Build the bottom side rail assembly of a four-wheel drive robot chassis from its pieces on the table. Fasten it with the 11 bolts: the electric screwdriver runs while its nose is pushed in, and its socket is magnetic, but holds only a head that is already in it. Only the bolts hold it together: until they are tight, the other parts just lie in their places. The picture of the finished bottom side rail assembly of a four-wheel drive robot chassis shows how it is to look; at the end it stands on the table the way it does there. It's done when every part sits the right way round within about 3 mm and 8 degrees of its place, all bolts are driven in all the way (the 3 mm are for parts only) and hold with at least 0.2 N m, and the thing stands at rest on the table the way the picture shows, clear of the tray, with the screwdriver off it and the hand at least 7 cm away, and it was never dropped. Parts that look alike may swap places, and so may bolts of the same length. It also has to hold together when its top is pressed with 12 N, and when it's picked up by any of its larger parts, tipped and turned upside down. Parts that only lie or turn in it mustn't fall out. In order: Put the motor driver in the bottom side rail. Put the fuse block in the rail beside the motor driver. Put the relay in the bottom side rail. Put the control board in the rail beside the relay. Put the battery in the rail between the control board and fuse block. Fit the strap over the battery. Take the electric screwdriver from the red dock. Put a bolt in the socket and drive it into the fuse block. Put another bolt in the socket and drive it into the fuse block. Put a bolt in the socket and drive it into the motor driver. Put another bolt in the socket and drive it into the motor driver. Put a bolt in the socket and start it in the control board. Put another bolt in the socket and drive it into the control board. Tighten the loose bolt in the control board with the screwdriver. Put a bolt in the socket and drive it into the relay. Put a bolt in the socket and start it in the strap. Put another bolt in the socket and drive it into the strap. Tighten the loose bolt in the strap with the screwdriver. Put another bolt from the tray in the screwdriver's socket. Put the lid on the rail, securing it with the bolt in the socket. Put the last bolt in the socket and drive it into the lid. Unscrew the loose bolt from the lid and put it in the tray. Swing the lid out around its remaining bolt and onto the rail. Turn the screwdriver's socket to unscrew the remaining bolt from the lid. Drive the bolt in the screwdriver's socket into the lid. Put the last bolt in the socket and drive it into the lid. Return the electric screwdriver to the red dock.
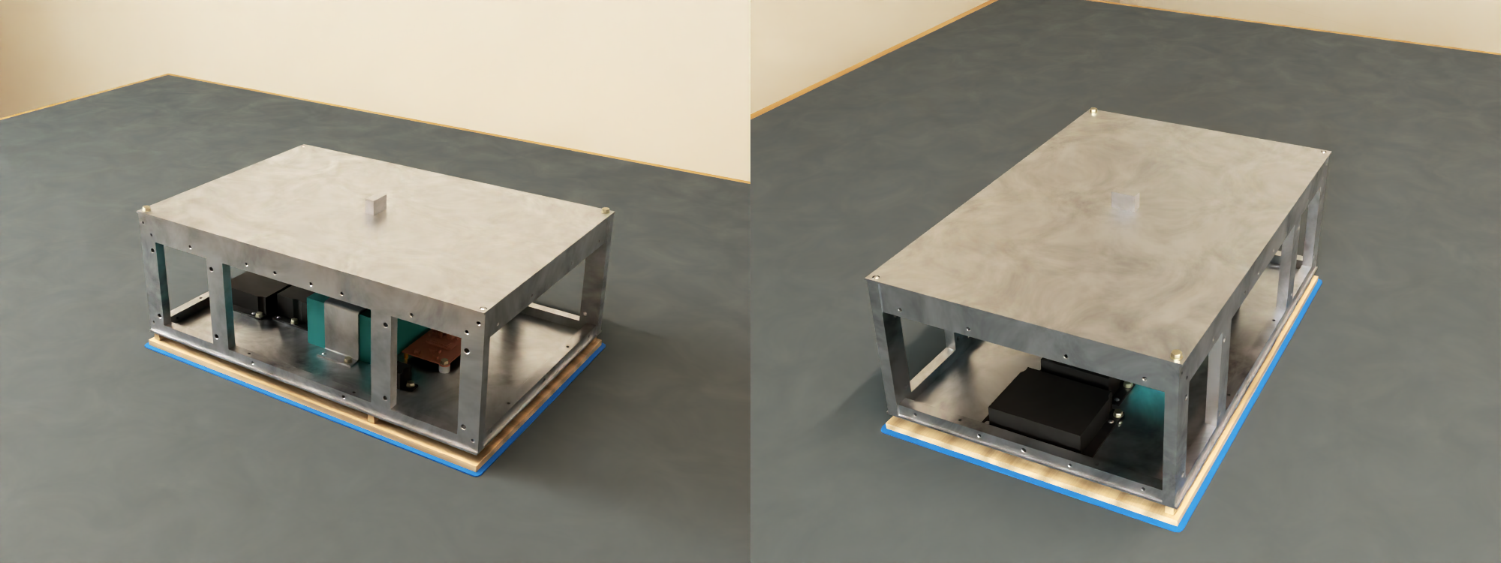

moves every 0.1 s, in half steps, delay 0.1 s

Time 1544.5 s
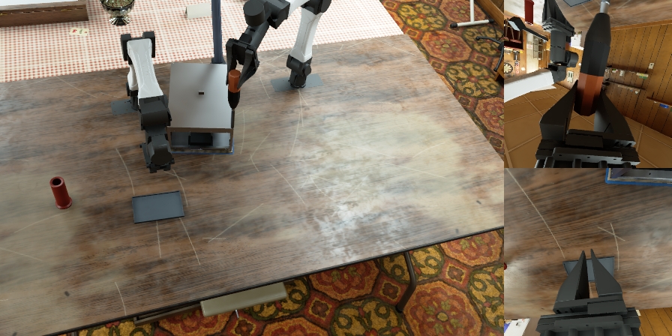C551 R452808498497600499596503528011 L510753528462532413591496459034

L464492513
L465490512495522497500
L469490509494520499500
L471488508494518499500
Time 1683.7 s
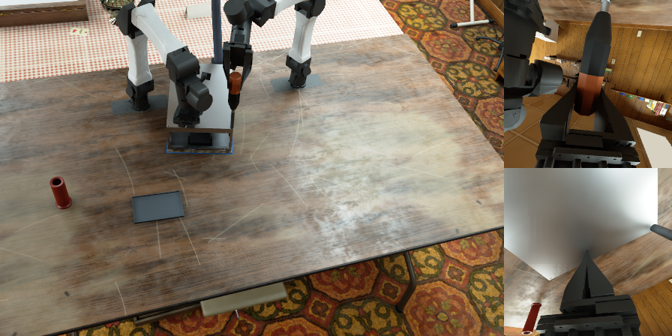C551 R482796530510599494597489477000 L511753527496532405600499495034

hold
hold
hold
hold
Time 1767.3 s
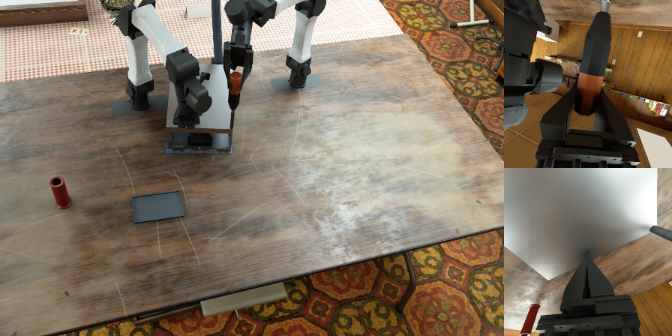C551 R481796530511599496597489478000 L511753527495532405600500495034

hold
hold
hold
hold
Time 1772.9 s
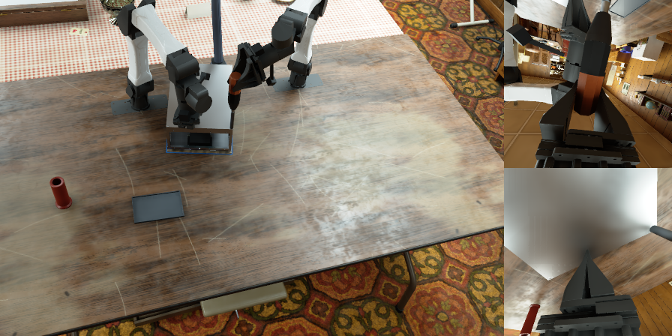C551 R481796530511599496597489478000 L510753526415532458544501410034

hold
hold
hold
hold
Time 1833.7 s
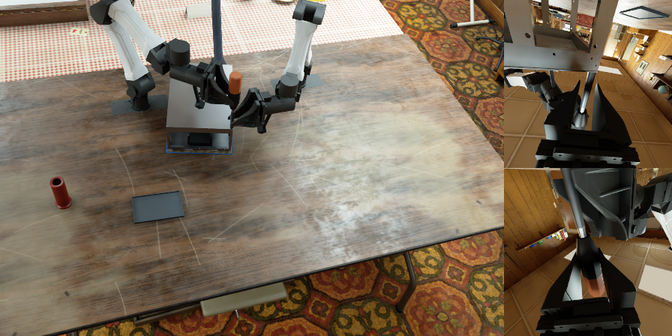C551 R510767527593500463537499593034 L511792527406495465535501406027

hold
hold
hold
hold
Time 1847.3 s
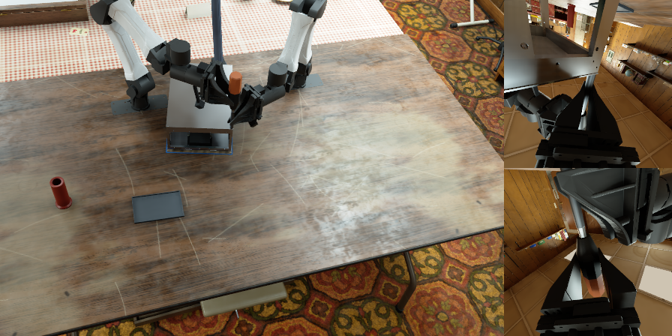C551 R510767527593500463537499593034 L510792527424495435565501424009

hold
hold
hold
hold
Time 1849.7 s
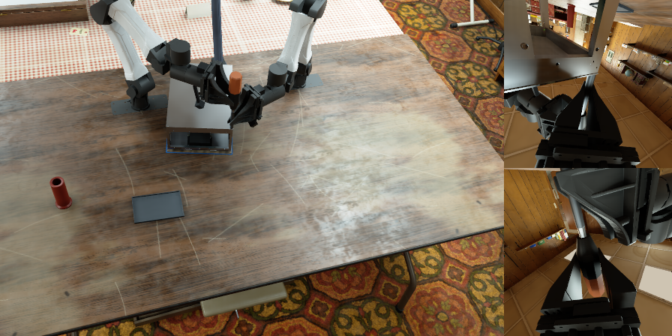C551 R510767527593500463537499593034 L510792527425495435565501424009

hold
hold
hold
hold
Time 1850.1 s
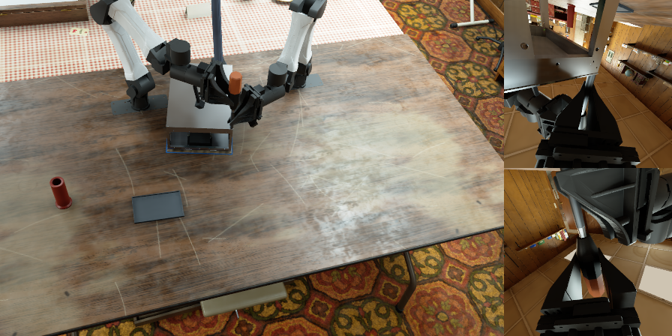C551 R510767527593500463537499593034 L510792527425495435566501424009

hold
hold
hold
hold
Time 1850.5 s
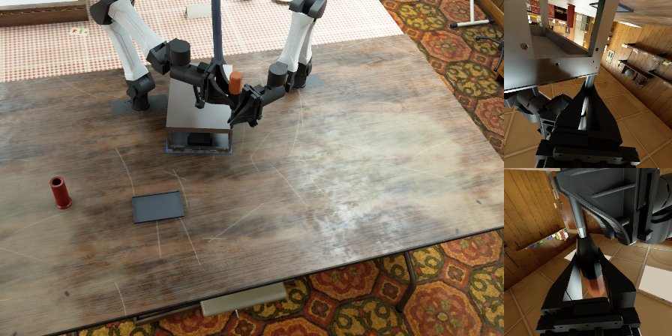C551 R510767527593500463537499593034 L510792527425495435566501424009

hold
hold
hold
L500504500497500496500
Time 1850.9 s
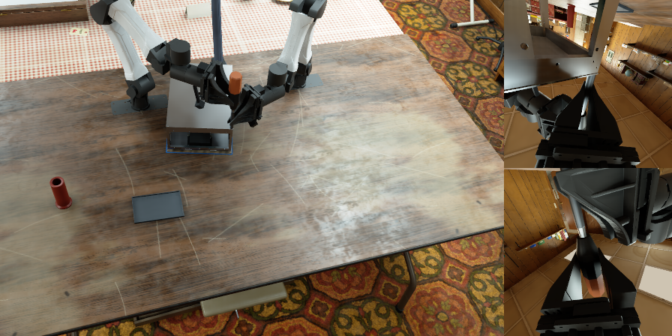C551 R510767527593500463537499593034 L510792527425495435565501424009

L500504500497498496500
L500504500497496496500
L500504500499494497500
L500504500500492496500
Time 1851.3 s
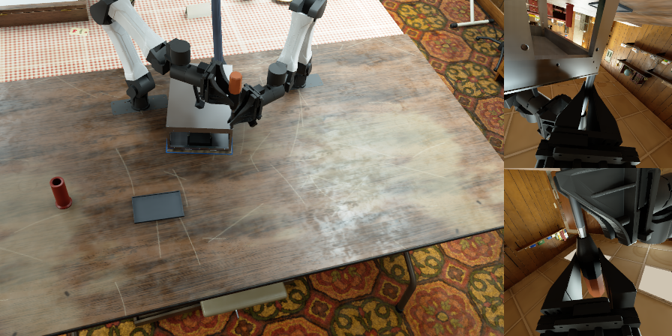C551 R510767527593500463537499593034 L510792527426495433567501426009

L500504500498492495500
L500504500497492496500
L500504500497494496500
L500504500498494495500
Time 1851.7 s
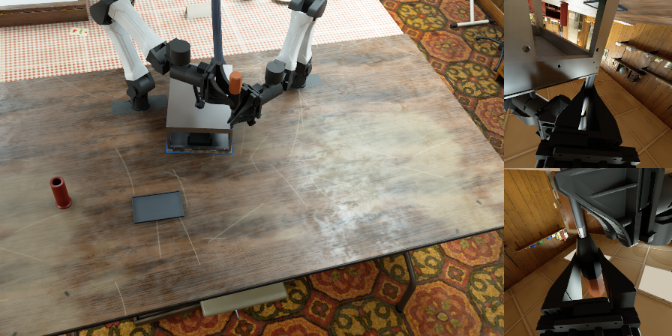C551 R510767527593500463537499593034 L510792527430495429571501430009

L500504500498492495500
L500504500498492495500
L501506498498492495500
L501506498497494496500
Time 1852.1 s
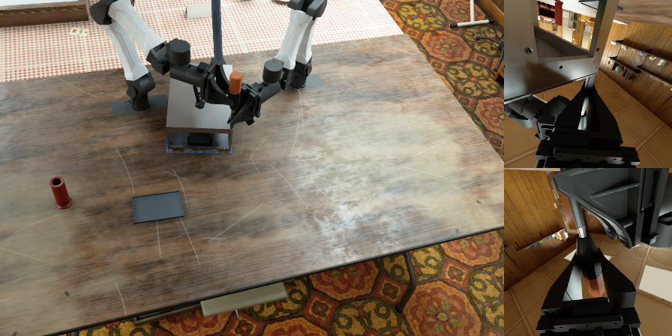C551 R510767527593500463537499593034 L510792527433495426575501433010

L501504498497494496500
L501504498498492495500
L501504498498492495500
L501504498498492495500
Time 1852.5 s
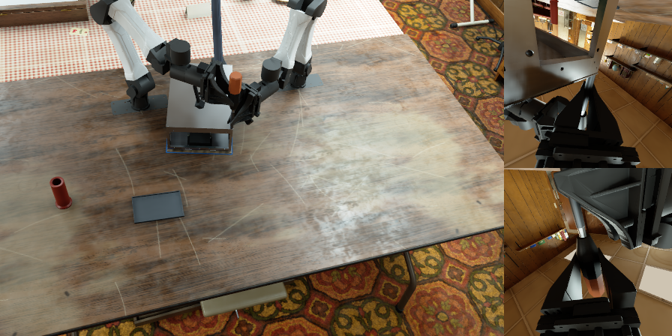C551 R510767527593500462538499593034 L510792527437495423577500437011

hold
hold
hold
hold
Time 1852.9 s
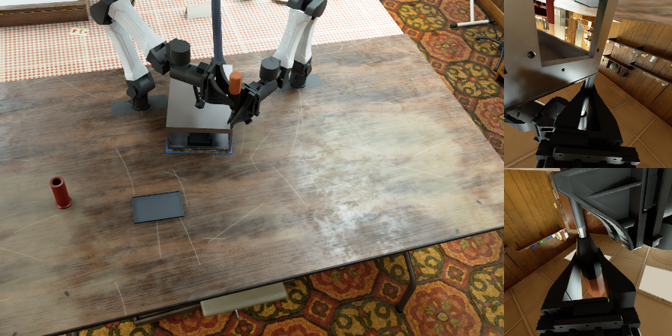C551 R510767527593500462538499593034 L510792526439495421579500439011

hold
hold
hold
hold
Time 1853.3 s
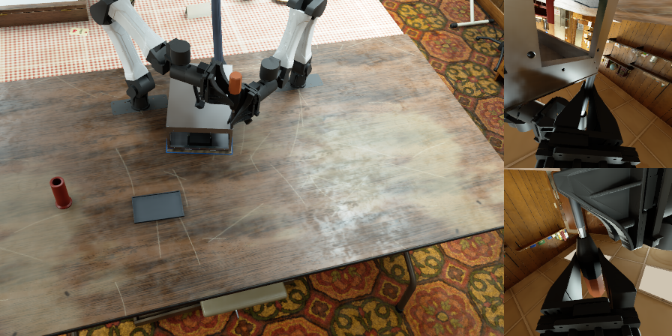C551 R510767527593500462538499593034 L510792526439495421579500439011

hold
hold
hold
hold
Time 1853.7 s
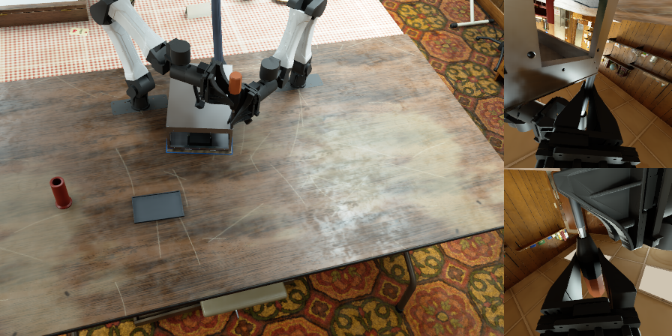C551 R510767527593500462538499593034 L510792526439495421579500439011

hold
hold
hold
hold
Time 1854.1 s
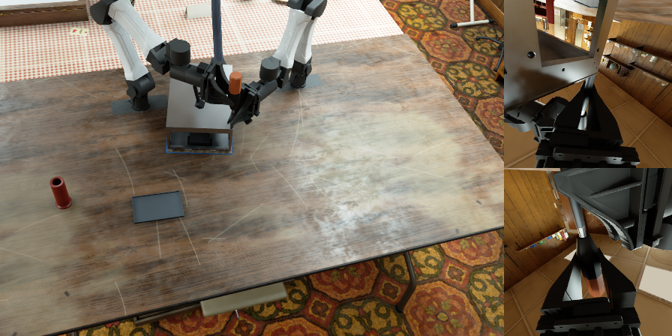C551 R510767527593500462538499593034 L510792526439495421579500439011

hold
hold
hold
hold
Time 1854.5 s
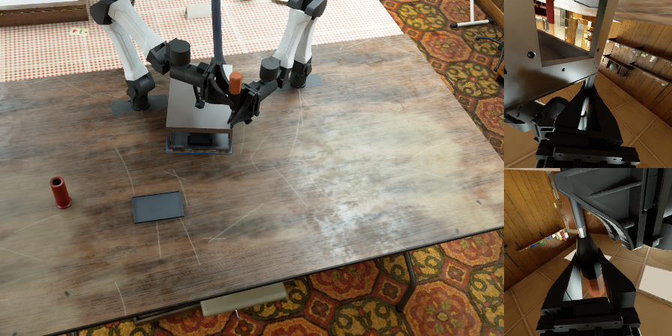C551 R510767527593500462538499593034 L510792526439495421579500439011

hold
hold
hold
hold
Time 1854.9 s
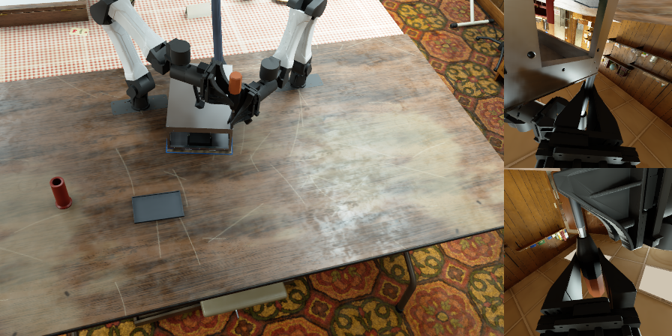C551 R510767527593500462538499593034 L510792526439495421579500439011

hold
hold
hold
hold
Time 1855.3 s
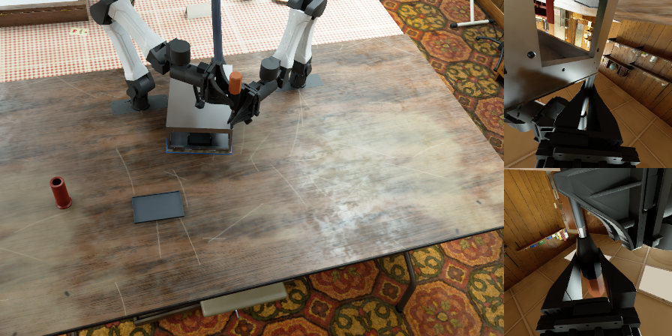C551 R510767527593500463537499593034 L510792526439495421579500439011

hold
hold
hold
hold
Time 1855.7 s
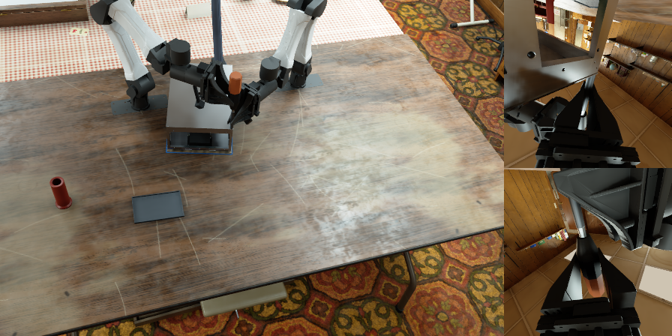C551 R510767527593500463537499593034 L510792526439495421579500439011

hold
hold
hold
hold
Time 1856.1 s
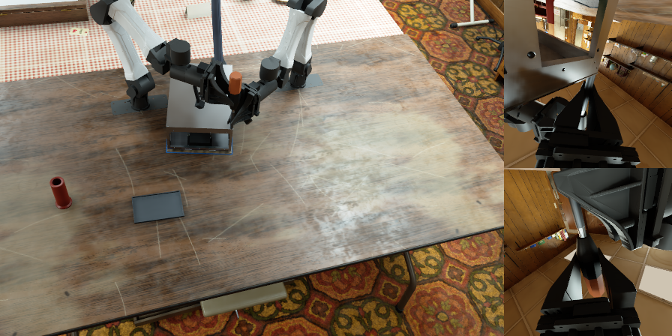C551 R510767527593500463537499593034 L510792526439495421579500439011

hold
hold
hold
hold
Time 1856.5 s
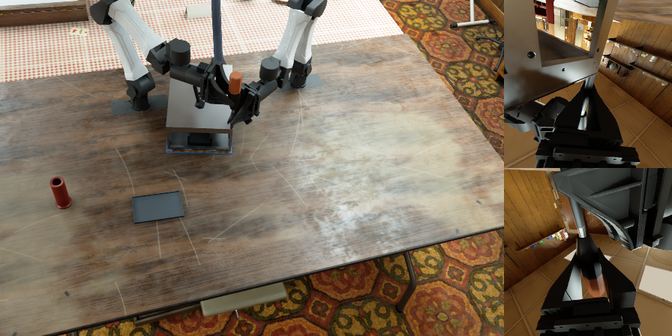C551 R510767527593500463537499593034 L510792526439495421579500439011

hold
hold
hold
hold
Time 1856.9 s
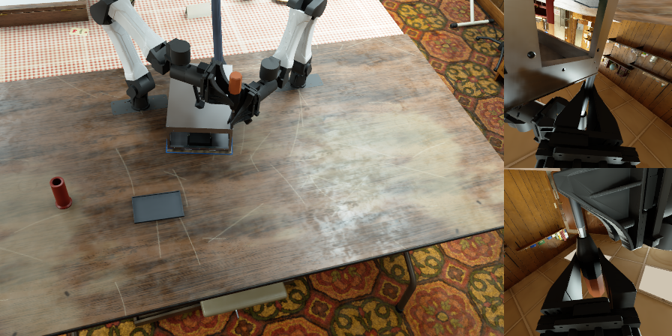C551 R510767527593500463537499593034 L510792526439495421579500439011

hold
hold
hold
hold
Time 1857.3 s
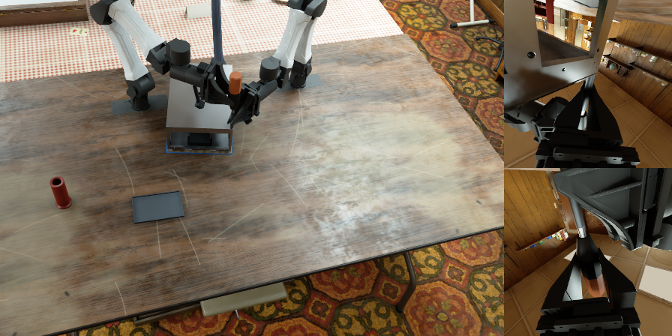C551 R510767527593500463537499593034 L510792526439495421579500439011

hold
hold
hold
R505410498475500470500
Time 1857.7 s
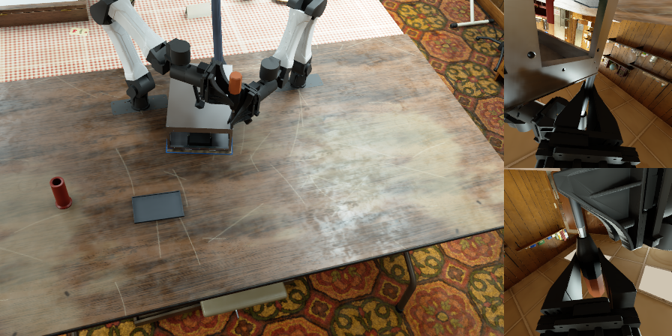C551 R510767527593500463537499593034 L510792526439495421579500439011

R505420498478500473500
R505432498480500477500
R505442498483498480500
R504450497487498482500
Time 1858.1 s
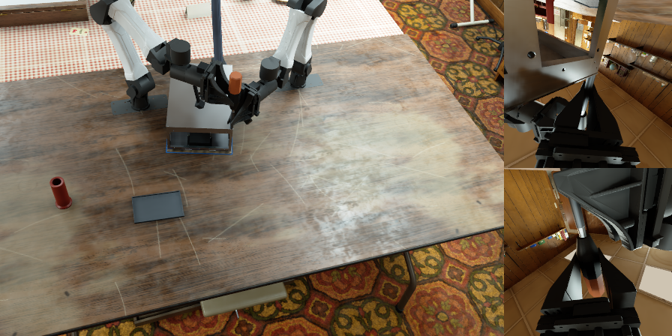C551 R510767527593500462538499593034 L510792526439495421579500439011

R504456497488500485500
R504458500489498486500
hold
R504460500
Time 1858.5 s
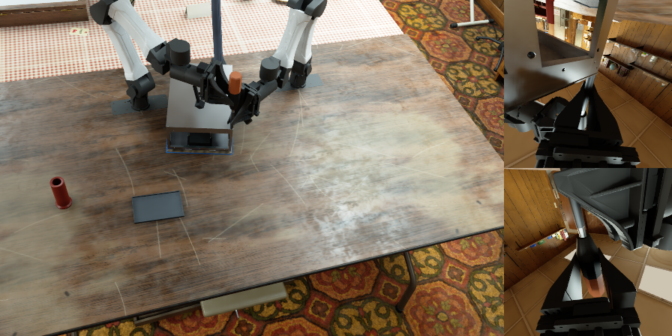C551 R510767527593500462538499593034 L510792526439495421579500439011

hold
hold
hold
hold
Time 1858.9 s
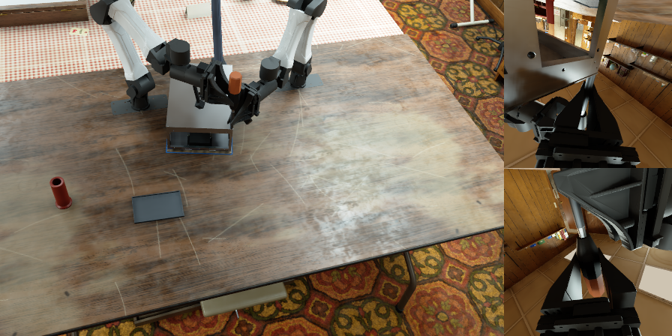C551 R510767527593500462538499593034 L510792526439495421579500439011

hold
hold
L498504499498498495509
hold
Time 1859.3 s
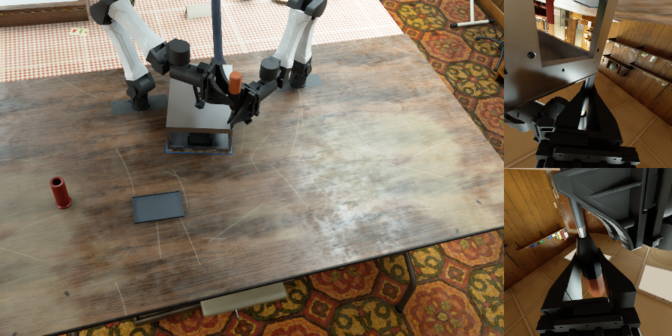C551 R510767527593500462538499593034 L510792526439495421579500439011

hold
L500504500499502497509
hold
hold
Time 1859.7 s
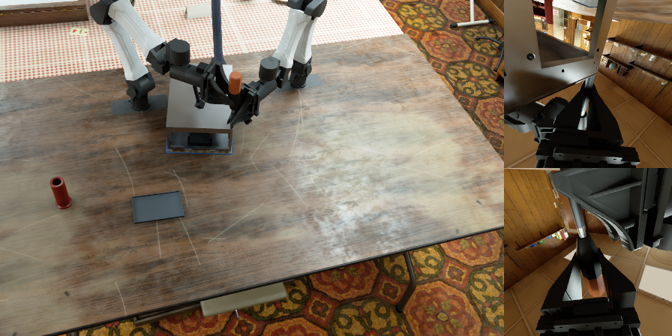C551 R510767527593500462538499593034 L510792526440495420580499439011

hold
hold
hold
hold
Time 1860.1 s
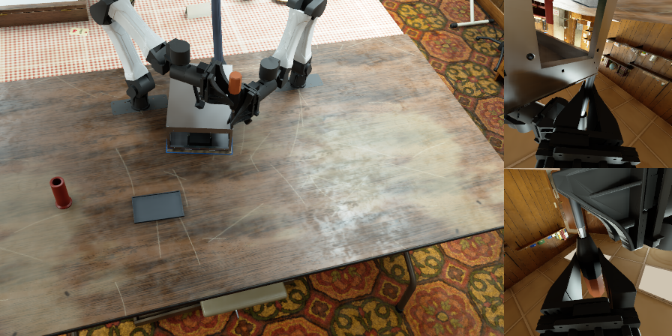C551 R510767527593500462538499593034 L510792526440495421580499439011

hold
hold
L498502499
L497498501
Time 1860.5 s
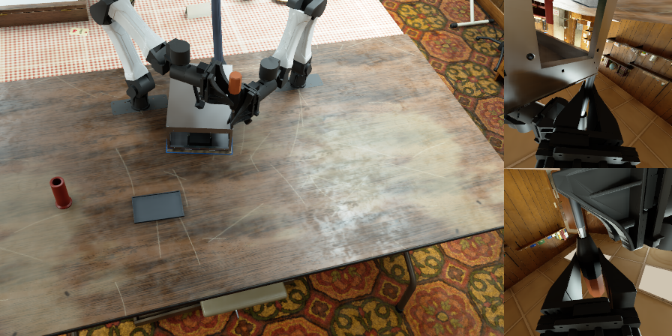C551 R510767527593500462538499593034 L510792526440495421580499439011

L497496501
L500492500
L500488500
L499484502
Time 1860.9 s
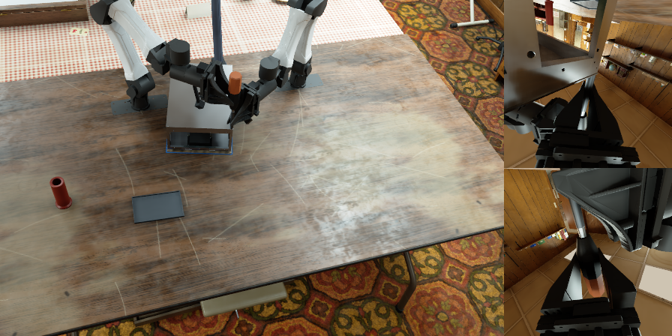C551 R510767527593500462538499593034 L510792526439497420580499439011

L499482502
L499480502496500500509
L496478500
hold
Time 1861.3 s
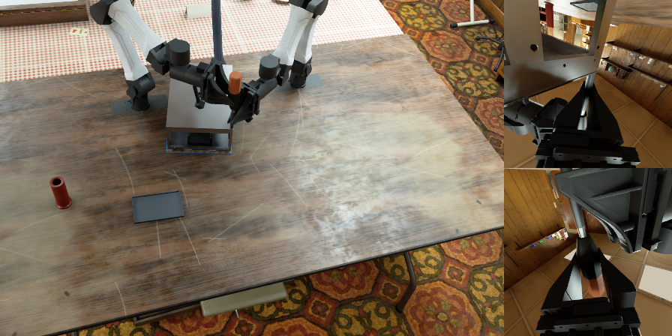C551 R510767527593500462538499593034 L510792527440499420580500440011

hold
hold
hold
hold
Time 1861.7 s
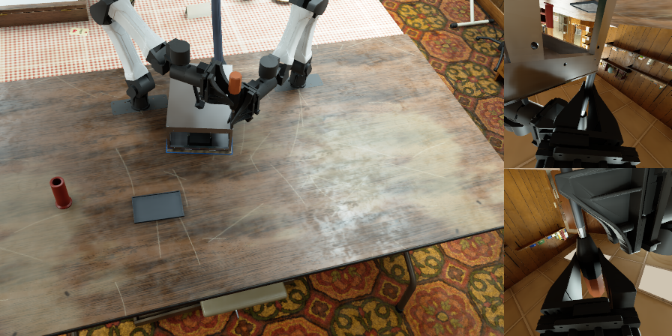C551 R510767527593500462538499593034 L510792527440500420580500440011

hold
hold
hold
hold
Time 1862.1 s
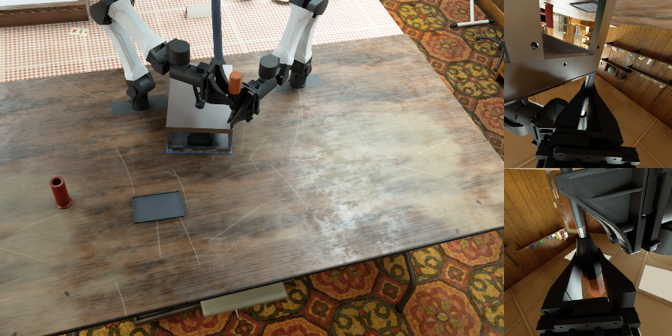C551 R510767527593500462538499593034 L510792527440500420580500440011

hold
hold
hold
hold
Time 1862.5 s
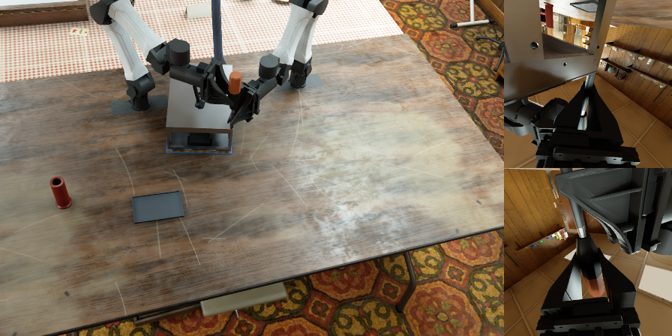C551 R510767527593500462538499593034 L510792527440500420580500440011

hold
hold
hold
hold
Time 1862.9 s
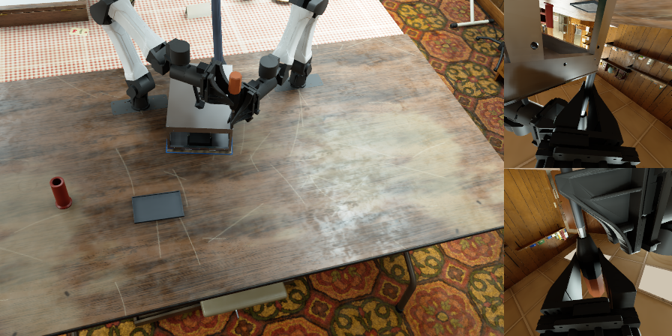C551 R510767527593500462538499593034 L510792527440500420580500440011

hold
hold
hold
hold
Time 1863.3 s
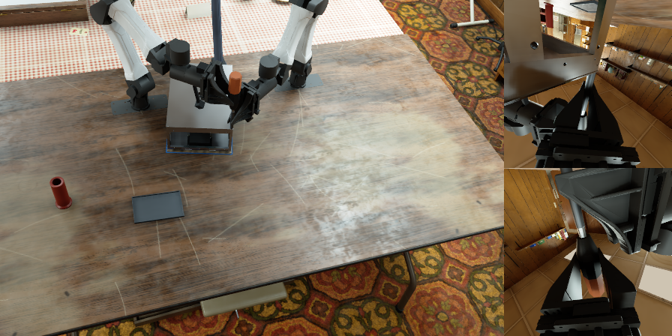C551 R510767527593500462538499593034 L510792527440500420580500440011

hold
hold
hold
hold
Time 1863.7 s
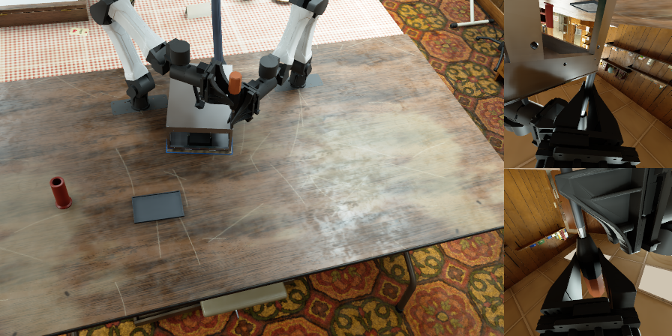C551 R510767527593500462538499593034 L510792527440500420580500440011

hold
hold
hold
hold
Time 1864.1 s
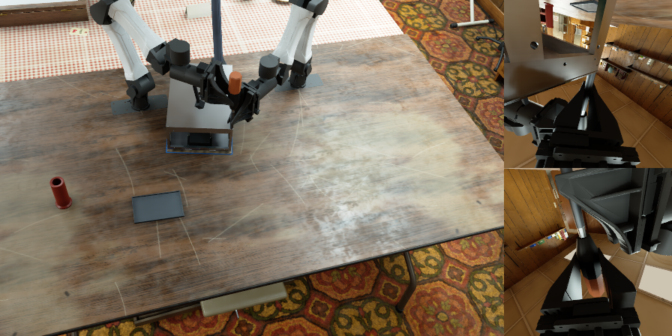C551 R510767527593500462538499593034 L510792527440500420580500440011

hold
hold
hold
hold
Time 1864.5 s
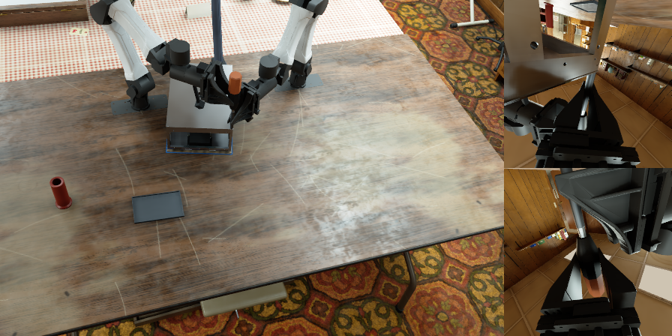C551 R510767527593500462538499593034 L510792527440500420580500440011

hold
hold
hold
hold
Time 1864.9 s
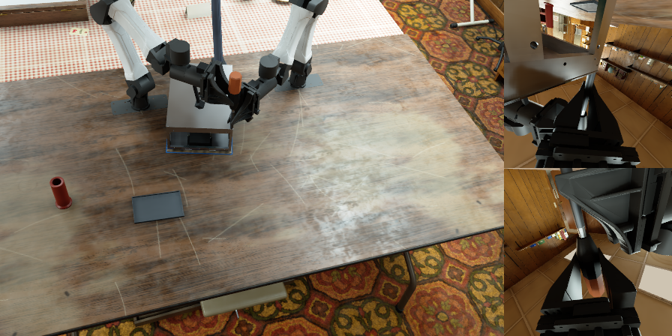C551 R510767527593500462538499593034 L510792527440500420580500440011

hold
hold
hold
hold
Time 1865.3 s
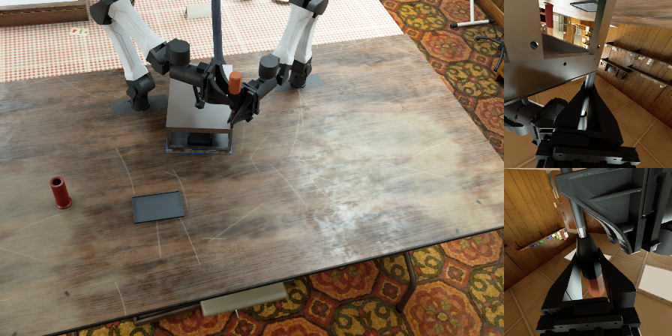C551 R510767527593500462538499593034 L510792527440500420580500440011

hold
hold
L498480499492502503500
hold
